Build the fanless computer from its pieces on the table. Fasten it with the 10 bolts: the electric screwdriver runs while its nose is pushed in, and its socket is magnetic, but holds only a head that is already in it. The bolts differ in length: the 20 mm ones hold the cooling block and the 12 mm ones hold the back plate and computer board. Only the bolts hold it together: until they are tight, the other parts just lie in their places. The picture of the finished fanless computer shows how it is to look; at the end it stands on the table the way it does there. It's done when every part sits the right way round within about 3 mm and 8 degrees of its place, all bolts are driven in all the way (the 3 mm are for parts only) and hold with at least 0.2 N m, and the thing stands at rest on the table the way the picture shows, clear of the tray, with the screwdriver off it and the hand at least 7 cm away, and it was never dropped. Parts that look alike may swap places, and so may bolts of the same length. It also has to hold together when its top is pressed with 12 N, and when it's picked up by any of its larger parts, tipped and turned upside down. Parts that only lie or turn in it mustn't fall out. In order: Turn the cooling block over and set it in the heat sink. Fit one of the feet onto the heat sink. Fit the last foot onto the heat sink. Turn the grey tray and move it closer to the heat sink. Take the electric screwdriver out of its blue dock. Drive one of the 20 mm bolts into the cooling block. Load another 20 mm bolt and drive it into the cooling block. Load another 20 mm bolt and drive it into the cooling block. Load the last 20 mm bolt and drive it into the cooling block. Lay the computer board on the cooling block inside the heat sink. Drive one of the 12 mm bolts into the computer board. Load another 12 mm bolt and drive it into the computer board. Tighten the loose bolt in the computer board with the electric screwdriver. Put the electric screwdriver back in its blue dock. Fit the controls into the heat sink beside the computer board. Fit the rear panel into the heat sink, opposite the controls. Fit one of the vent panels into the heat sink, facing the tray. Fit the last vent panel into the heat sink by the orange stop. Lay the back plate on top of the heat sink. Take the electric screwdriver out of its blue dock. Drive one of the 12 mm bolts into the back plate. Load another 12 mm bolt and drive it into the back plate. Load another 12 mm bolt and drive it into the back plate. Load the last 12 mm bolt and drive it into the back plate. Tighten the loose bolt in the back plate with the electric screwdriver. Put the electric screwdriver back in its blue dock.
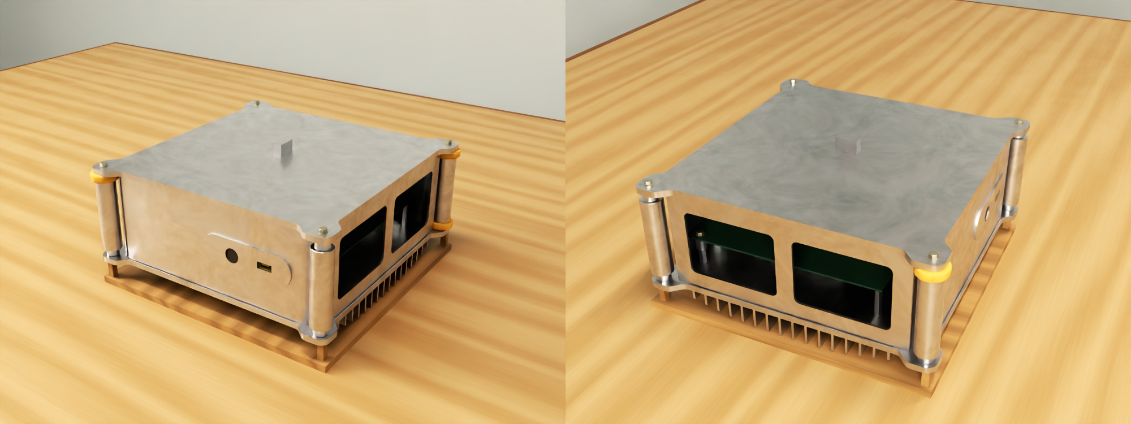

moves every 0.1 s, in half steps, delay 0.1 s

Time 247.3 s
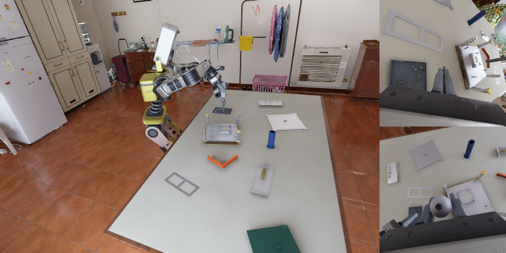C531 R549648605555582484473499404035e495598543 L554696647528564428442452434002e499644744

R490484569 L488496483477542466500e466592497
R492498563 L484502481477546466500e464606479
R495518555 L482506480475550464500
R497528534 L482508478468552463500
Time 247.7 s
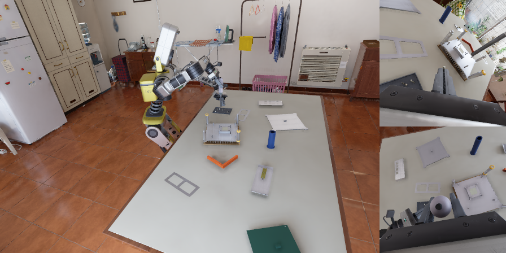C531 R547646619555582484473499404035e501594556 L551696643514544411414460467002e493662743

R499530512 L482508478464550459500
R498522500 L479506472460544456500
L479506466458538456500
R500500500 L480504456467528467500
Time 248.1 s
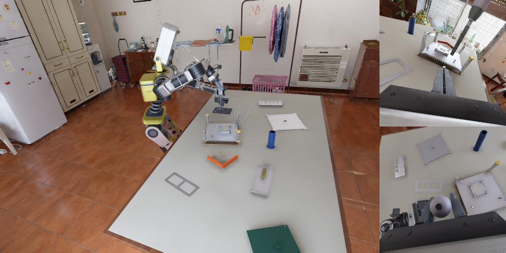C531 R547652622555582485474500404035e504596560 L547697638491516402401486507002e491677731

L483502445482516482500
L489500451493506493500
L493498465
L496498480
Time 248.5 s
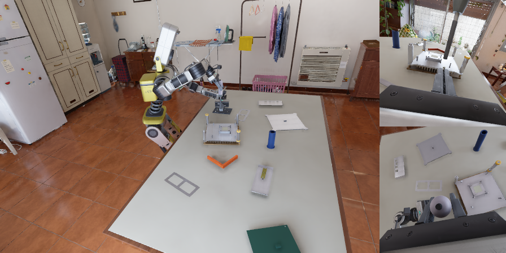C531 R547652622555582485474500404035e504596560 L544698628482505402402500518002e493682718

hold
hold
hold
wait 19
R501500506
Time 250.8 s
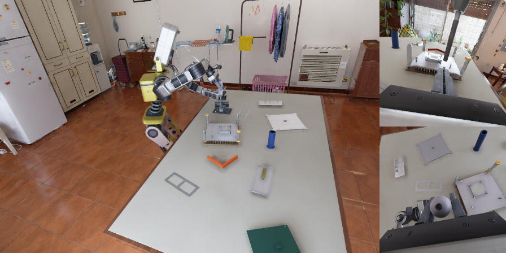C531 R547652622555582485474500404035e504596560 L543698626482506402402499518002e493682717

R501500510
R503500514
R503502514
R501506512
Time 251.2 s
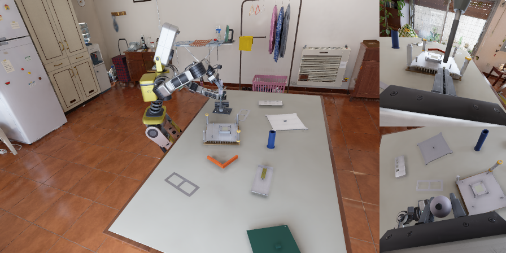C531 R548652624555582484474499404035e504596562 L543697626482506402402499518002e493682717

R501508508
R500508504
R500508500
R498508500
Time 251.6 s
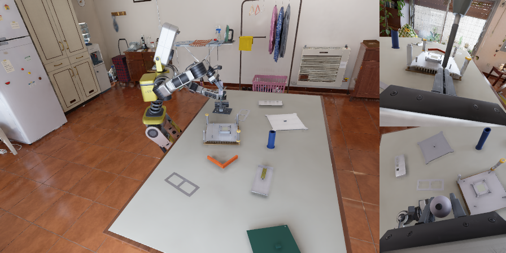C531 R548654626555582485474500404035e506597564 L543698626482506402402499518002e493682717

R498510498
R498510500
R498512500 L500494500
R498512500
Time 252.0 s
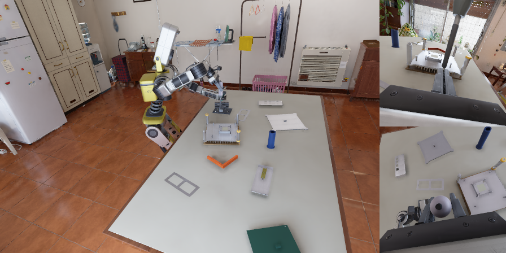C531 R548655626555582485474500404035e506597564 L543698626482506402402499518002e493682717

R498512498
hold
R500508500
R500504500
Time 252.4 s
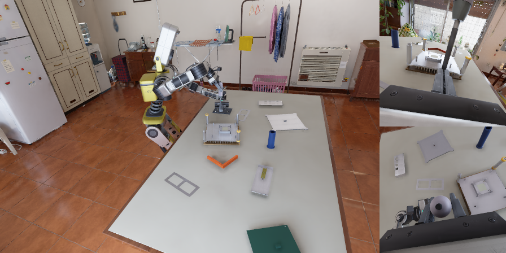C531 R547656626555582485474500404035e506598564 L543698626482506402402499518002e493682717

R500500500
hold
R500500500 L500496500498500500497
hold
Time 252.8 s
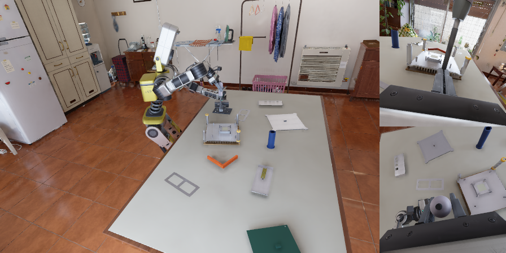C531 R548656626555582485474500404035e506597564 L543698626482506402402500518002e493682717

hold
L500498500500500500506
hold
hold
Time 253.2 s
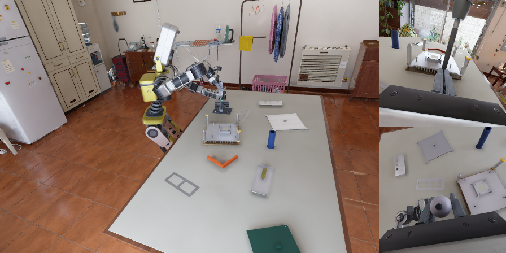C531 R548656626555582485474500404035e506597564 L544698626482506402402500518002e493682717

L498498500498500500500
hold
hold
L500498500
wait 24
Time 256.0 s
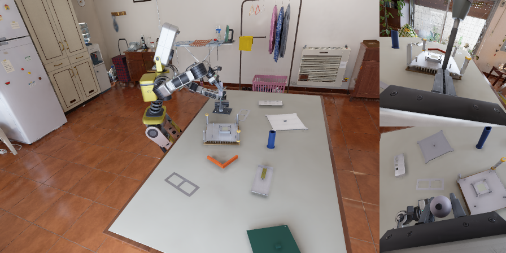C531 R548656626555582485474500404035e506597564 L543698626482506402402500518002e493682717

L500498500500500500515
L500498500500500500509
hold
hold
R500498500
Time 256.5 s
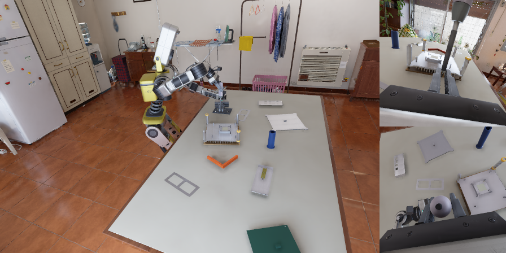C531 R548656626555582485474500404035e506597564 L543697626482506402402500518011e493682718

hold
R500496498
R498494500 L500502502
R498490500 L503504508
R500488502 L504504518
R500488498 L504502526
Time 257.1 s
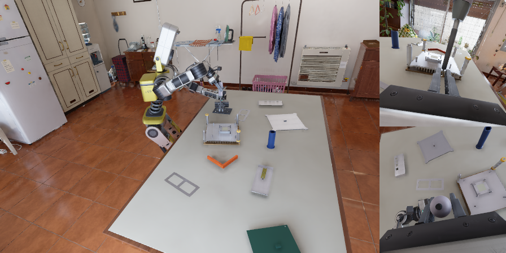C531 R547655626555582485474500404035e506597564 L544698627482506402402500518011e493682718

R497486484500506502500 L505496536
R495482466500512502500 L506488544
R492490440502520502500e480492462 L502462546505500506500
R488504419502526500500 L496440543509498513500
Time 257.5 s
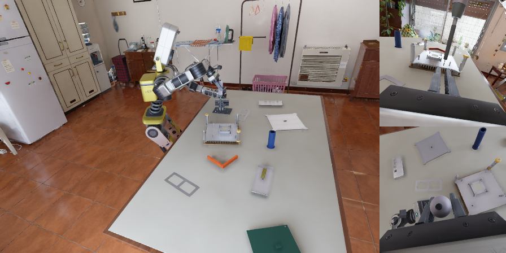C531 R547652622554583482469499405035e505596562 L545697634482506402402500518011e492681722

R485512407500530502500 L495454533523496532500
R485514405498532502500 L494486521537492551500
R487514405498532500500 L496504516544486558500
R487512407500532498500 L496508516544482558500
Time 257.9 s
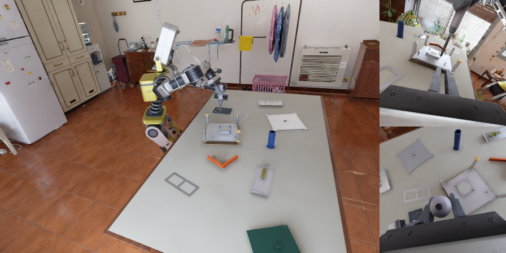C531 R544654603548583472450500413035e499597550 L544689641482518403404475513011e493674733

R488510417500528498500e470510455 L498508516543480556500
R487510427498524500500 L498508516543476556503
R491506447498518500500 L496508518543470554500
R495504466498512500500 L496508518543466552496
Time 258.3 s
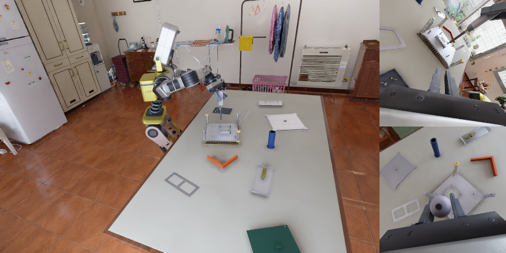C531 R542657585542582462433500426035e493600540 L543691645483542411424437485014e496663739

R497500484 L498506520543462550500
R499500494500502500500 L498506520543460548500
R500498500 L498506520540456546500
L498508520540454544500
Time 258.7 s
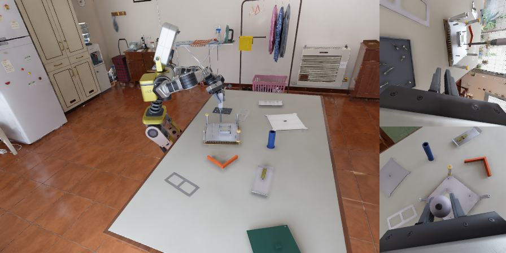C531 R541658580540582459429499429035e491601537 L542692649486563424460426446010e499652742

L498506520540450540500
L496504520542448536500
L496504520541444534500
L498504520539442531500
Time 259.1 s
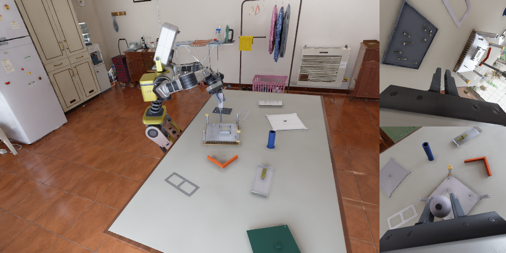C531 R541658580540582459429499430035e491601537 L542694653489580442506442419010e502643741

L498504520539440527500
L496502522538440523500
L496502522536438519500
L498504522536434515503
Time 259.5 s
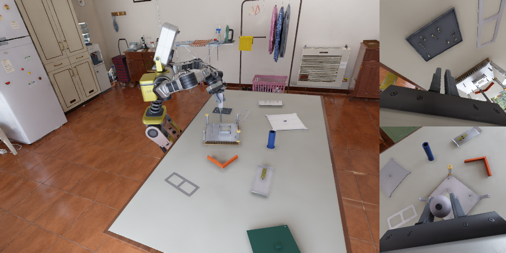C531 R541658580540582459429499430035e491601537 L541695658493593463552472419010e506634738

L498504520535434511503
L496504520535434507497e515466470
Re498498500 L494522525532438503500
L495542529528444499500
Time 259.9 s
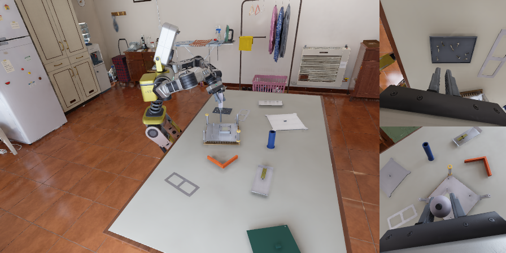C531 R541658580540582459429499430035e491602537 L540696663497599486586496449010e509628733

L496552522516464499500
L495550513508484499500
L497530506
L498510502500500500503
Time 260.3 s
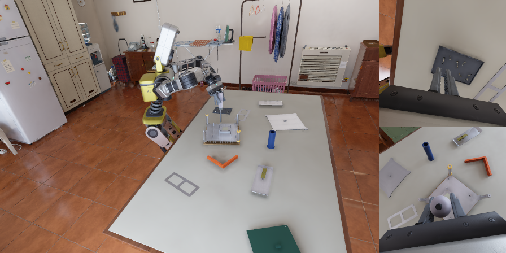C531 R541658580540582459429499430035e491601537 L540705667499600500597501475010e511629729

L500500500498500500503
hold
L500500500500500500497
hold
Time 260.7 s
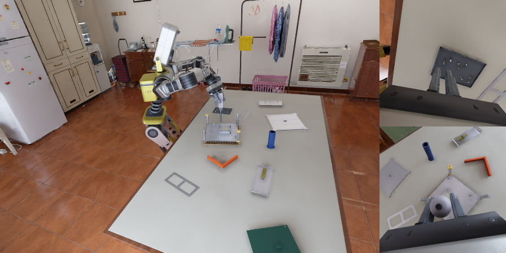C531 R541658580540582459429499430035e491601537 L539707667499600500597501475013e510629729

L500500500500500500497
hold
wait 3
L500500500500500500503
L500500500500500500503
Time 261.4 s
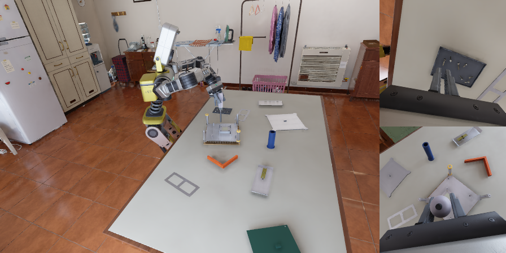C531 R541658580540582459429499430035e491601537 L539707667499600500597501475010e511629729

L500500500500500500497
hold
hold
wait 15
R500500500 L500506502
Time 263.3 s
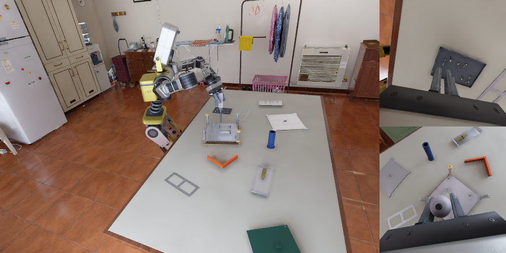C531 R541658580540582459429499430035e491601537 L539707667499600500597501475009e511629729

R498502500 L500510502
R498504500 L500512502
L500512502
R500502500 L500512502500498500500
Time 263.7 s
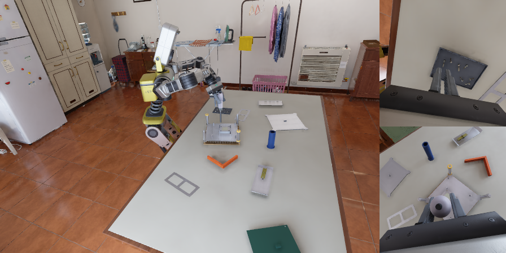C531 R541659580540582459429499430035e491601537 L539709668499600500597501475009e511630729

R500502500 L500510502
R500502500 L500510500
R500502500 L500512500
L500512500
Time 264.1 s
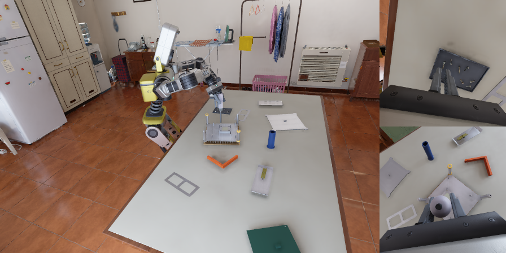C531 R541659580540582459429499430035e491602537 L540711668499600500597501476009e511632729

R498500500 L500510502
R498500500 L500510502
R500502500 L500510502
R500502500 L500510500
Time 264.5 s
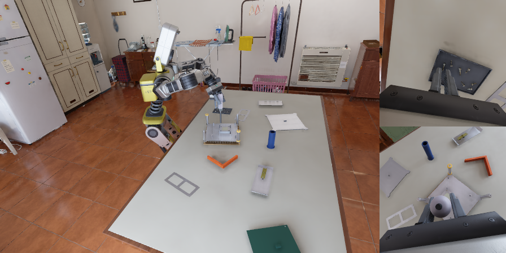C531 R541660580540582459429499430035e491602537 L540713668499600500597501476009e511633729

R500502500 L500510500500498500500
R500504500 L500512500
R500506500 L500512500
R500506500 L500512500
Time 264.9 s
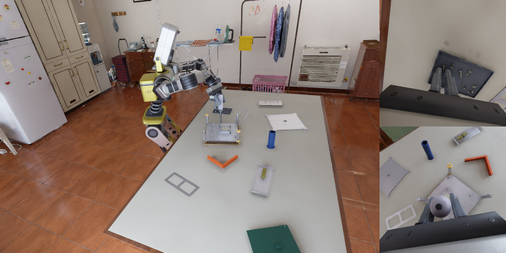C531 R541661580540582459429499430035e492602537 L540716668499600500597501477009e511634729

R500506502 L500510500
R500508502 L500508500
R500506502
R498504500 L500502500500500500497
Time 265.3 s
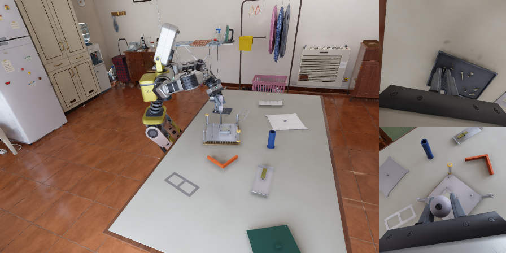C531 R542663580540582459429499430035e492603537 L540718668499600500597501477009e511635728

R498502500
L500500502500500500497
R500500500
R500500500
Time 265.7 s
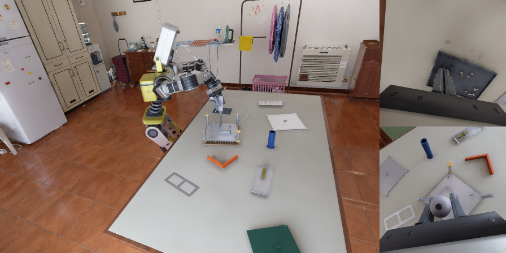C531 R541664580540582459429499430035e492603537 L540718668499600500597501477002e511636728

R500502500 L500500500500500500506
hold
R500502502
R500504500
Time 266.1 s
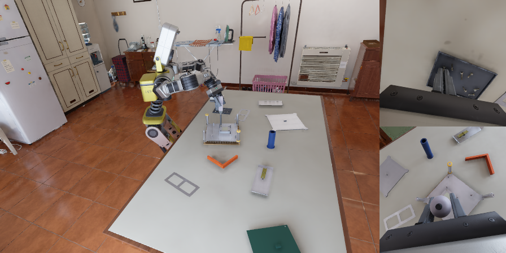C531 R541664580540582459429499430035e493604537 L540718669499600500597501477002e511635728

R500508500
R500512500
R500514500
R500516500
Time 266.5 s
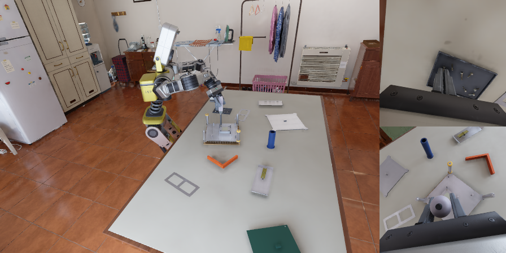C531 R541665580540582459429499429035e493604537 L540718669499600500597501477002e511636728

R500508500
R498508500
R498508500
R498510500
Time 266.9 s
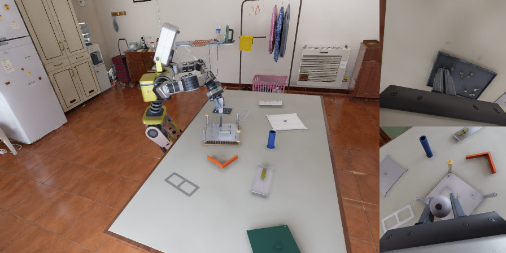C531 R541667580540582459429500430035e494605537 L540718669499600500597501477002e511636728

hold
hold
hold
R498508500
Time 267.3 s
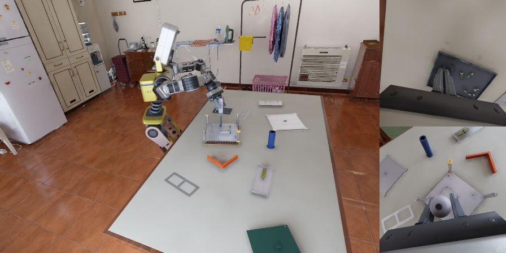C531 R541668580540582459429500430035e494605538 L540718669499600500597501477002e511636728

hold
R500508500
hold
R500508500
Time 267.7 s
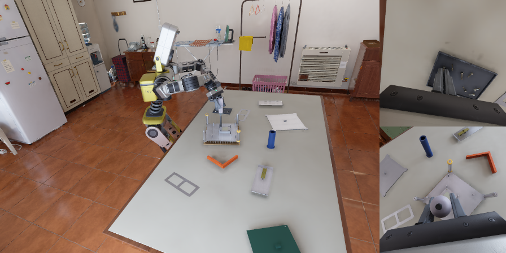C531 R541668581540582459429500430035e494605538 L540718669499600500597501477002e511636728

hold
R498508500
hold
hold
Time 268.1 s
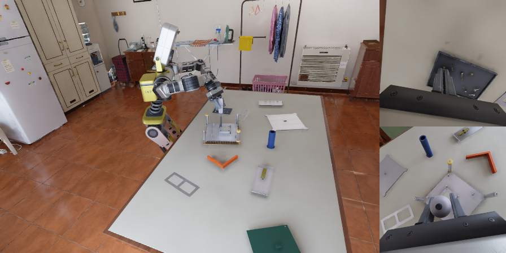C531 R541668581540582459429500430035e494605538 L540718669499600500597501477002e511636728

R500508498
hold
hold
hold
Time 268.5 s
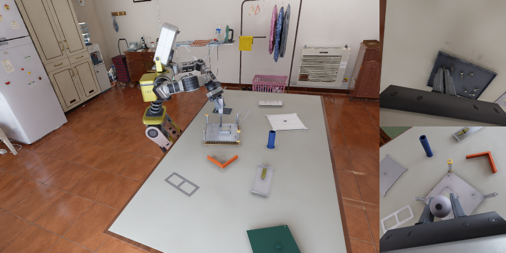C531 R541668580540582459429500429035e494606538 L540718669499600500597501477002e511636728

hold
R500508500
hold
hold
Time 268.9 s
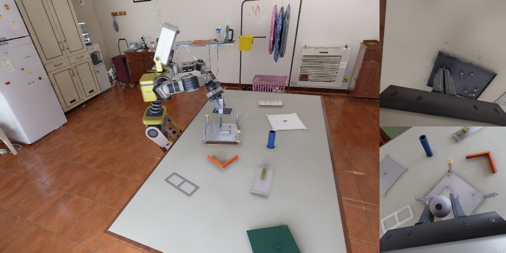C531 R541668581540582459429500430035e494606538 L540718669499600500597501477002e511636728

hold
R500508500
hold
R500508500
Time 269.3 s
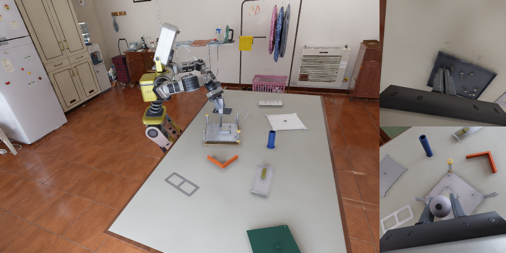C531 R541669581540582459429500430035e494606538 L540718669499600500597501477002e511636728

R498508498
hold
hold
hold
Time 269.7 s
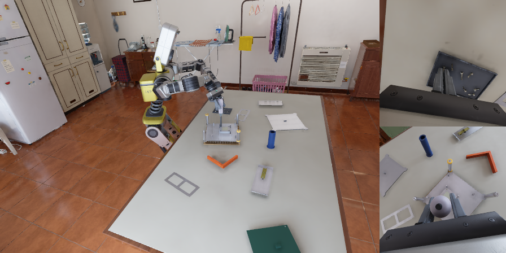C531 R541669580540582459429500430035e494606538 L540718669499600500597501477002e511636728

hold
R500508500
hold
R500508500
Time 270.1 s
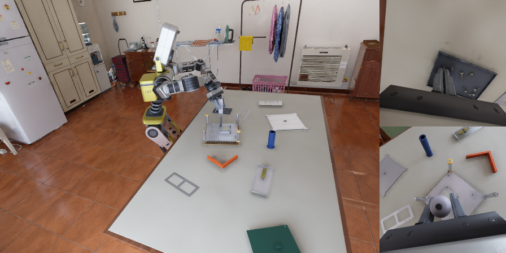C531 R541669580540582459429500430035e494606538 L540718669499600500597501477002e511636728

hold
R500508500
hold
R498508498
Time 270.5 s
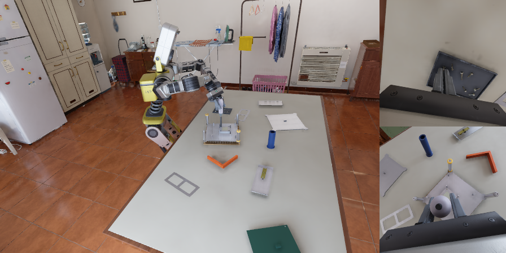C531 R541669581540582459429500430035e494606538 L540718669499600500597501477002e511636728

hold
hold
R500508500
hold
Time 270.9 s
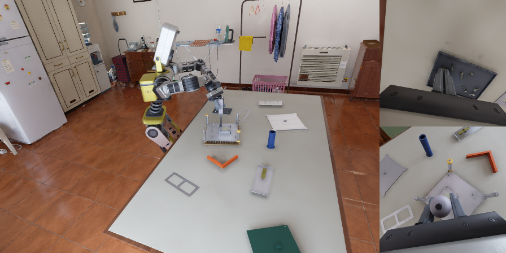C531 R541669580541582460429500429035e494606537 L540718669499600500597501477002e511636728

R500508500
hold
hold
R500508498
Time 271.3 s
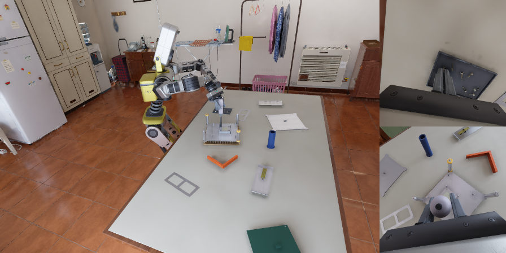C531 R541669581540582459429500430035e494606538 L540718669499600500597501477002e511636728

hold
hold
hold
hold
